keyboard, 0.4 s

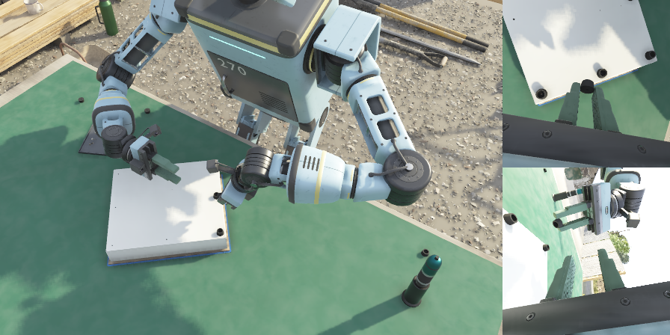R -198 878 732, 83 0 -55, 0 -100 0, 33. L -69 924 696, -41 87 28, 40 -10 91, 18. Base. Camera 1819, 0 76 65, 100 0 0

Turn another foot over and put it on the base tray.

L> a44 r22 w4 i5 e4 j15 x18
